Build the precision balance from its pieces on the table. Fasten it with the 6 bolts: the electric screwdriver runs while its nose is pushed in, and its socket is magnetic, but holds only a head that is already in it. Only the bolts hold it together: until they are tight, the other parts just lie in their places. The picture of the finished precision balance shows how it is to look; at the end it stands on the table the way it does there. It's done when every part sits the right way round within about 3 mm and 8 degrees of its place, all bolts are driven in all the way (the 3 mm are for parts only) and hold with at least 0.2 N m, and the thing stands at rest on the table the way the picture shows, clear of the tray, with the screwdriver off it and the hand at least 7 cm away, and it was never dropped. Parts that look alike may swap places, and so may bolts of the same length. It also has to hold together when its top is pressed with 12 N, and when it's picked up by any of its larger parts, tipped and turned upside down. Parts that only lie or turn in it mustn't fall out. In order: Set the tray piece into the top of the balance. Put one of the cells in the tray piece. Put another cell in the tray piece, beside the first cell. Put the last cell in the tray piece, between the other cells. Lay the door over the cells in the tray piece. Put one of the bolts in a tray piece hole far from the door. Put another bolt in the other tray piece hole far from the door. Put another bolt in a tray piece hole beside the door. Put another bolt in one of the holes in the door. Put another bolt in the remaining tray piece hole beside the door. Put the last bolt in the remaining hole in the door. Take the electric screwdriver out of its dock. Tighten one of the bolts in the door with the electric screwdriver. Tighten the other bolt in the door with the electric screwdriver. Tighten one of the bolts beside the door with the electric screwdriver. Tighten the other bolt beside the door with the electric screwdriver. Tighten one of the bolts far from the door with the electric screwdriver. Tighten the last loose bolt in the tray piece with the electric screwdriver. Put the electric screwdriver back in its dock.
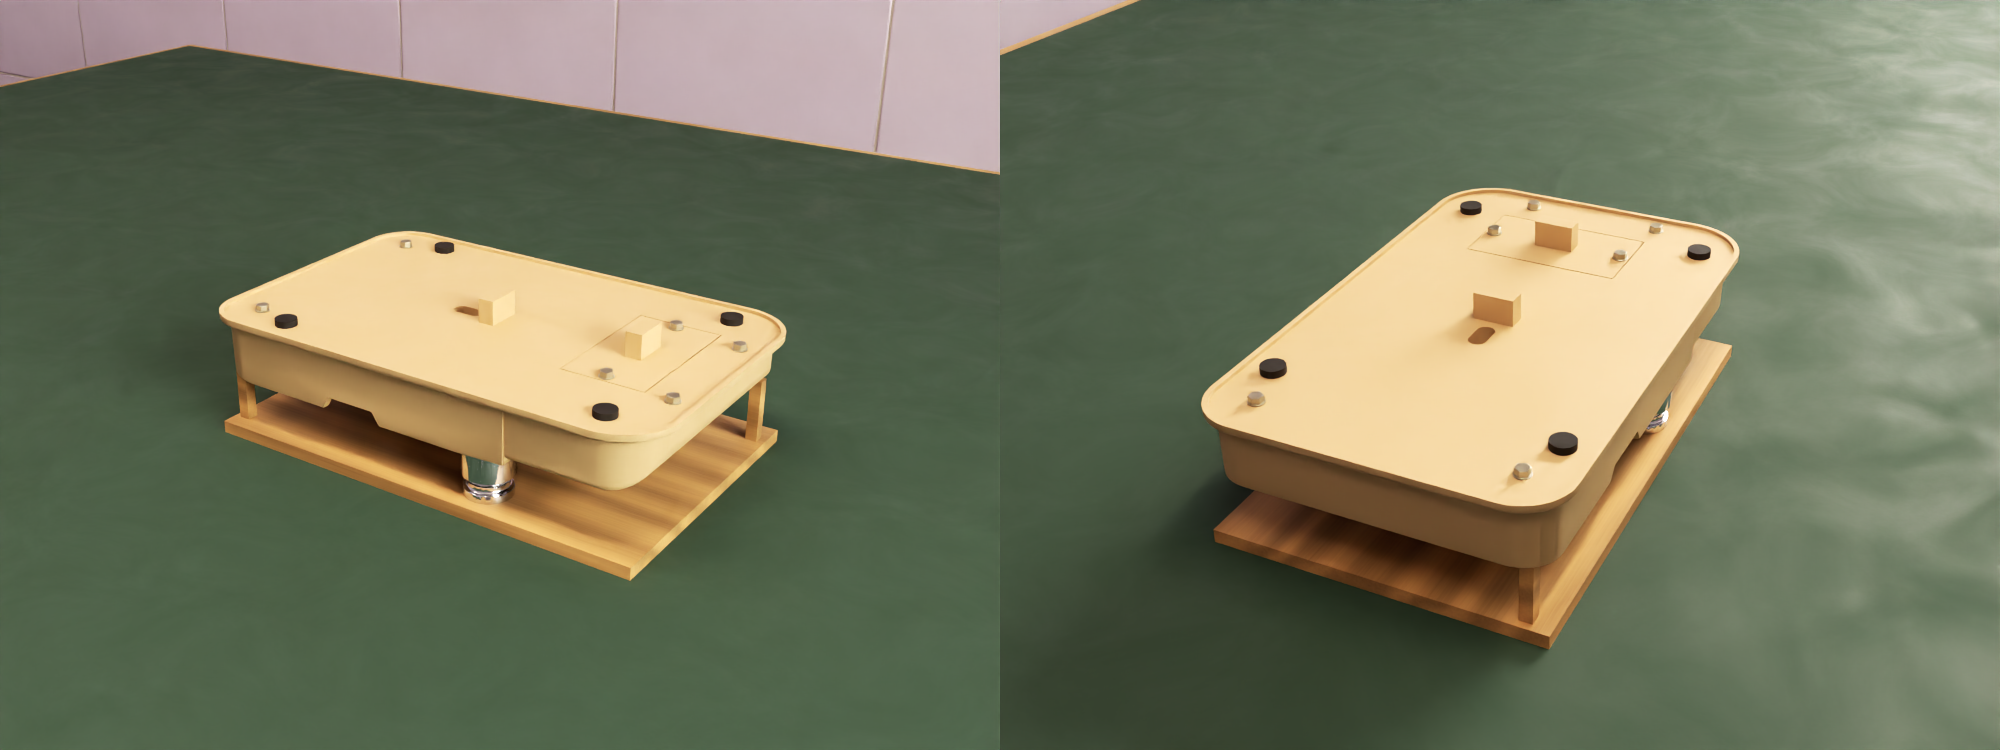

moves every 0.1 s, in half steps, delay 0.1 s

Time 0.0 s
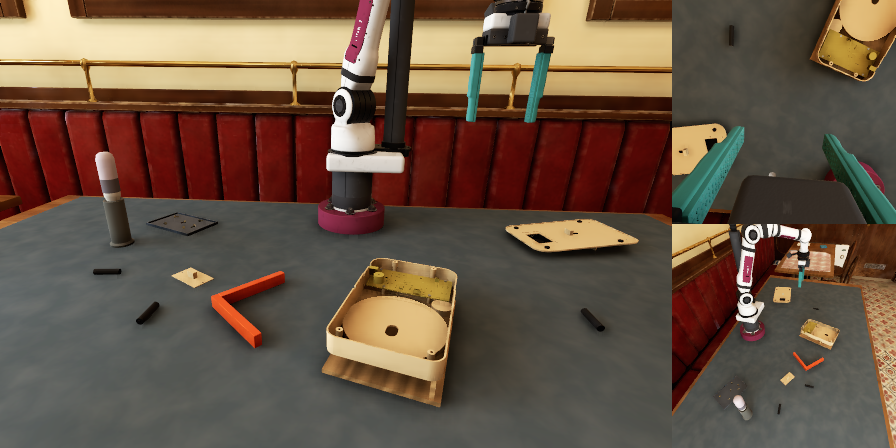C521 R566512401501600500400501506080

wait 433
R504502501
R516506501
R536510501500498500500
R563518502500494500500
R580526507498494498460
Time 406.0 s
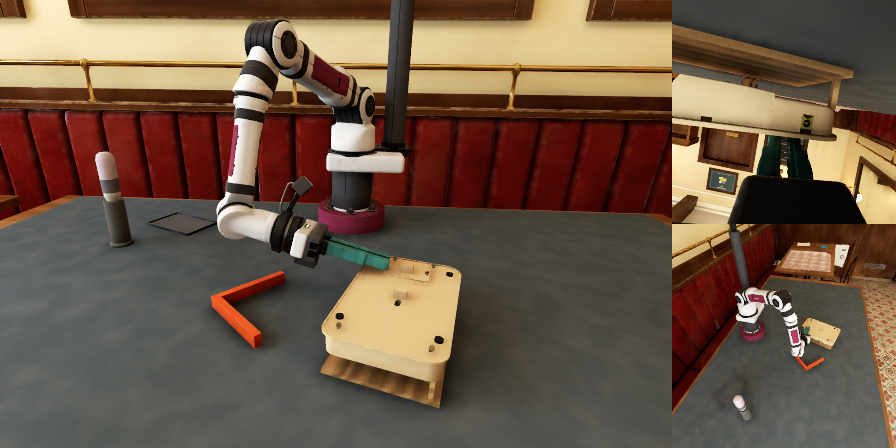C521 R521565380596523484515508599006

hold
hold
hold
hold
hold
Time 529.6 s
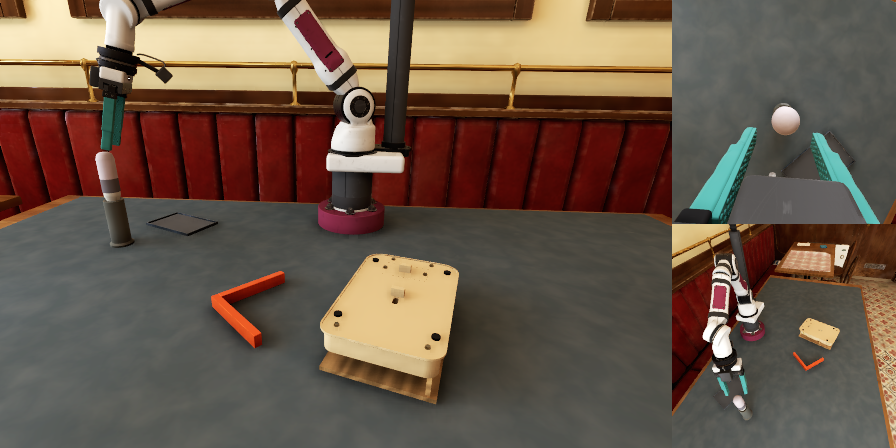C521 R387530437476597493472500596055

hold
hold
hold
hold
hold
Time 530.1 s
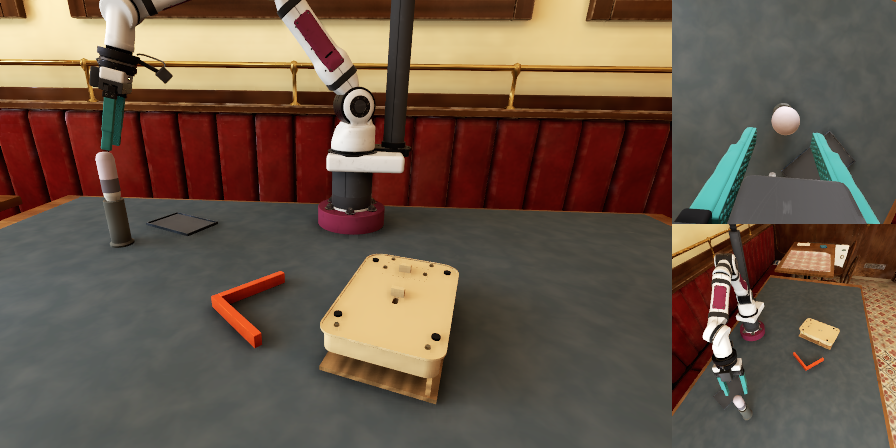C521 R387530437476597493472500596055

done
